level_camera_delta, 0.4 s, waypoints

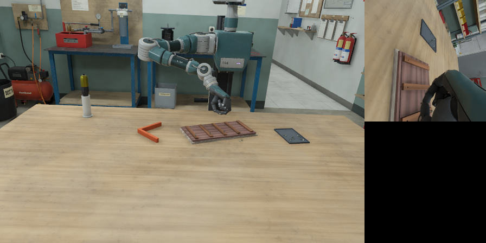R 199 462 1208, -12 89 -44, 95 -2 -31, 0, tips 18 40 107, 19 52 108, 7 43 72, -10 41 63, -21 39 58. Base. Camera 527, 2 38 92, 100 -4 0

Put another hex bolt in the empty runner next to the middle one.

R451525565548508480501t500500499i500499500m500500499l500500500
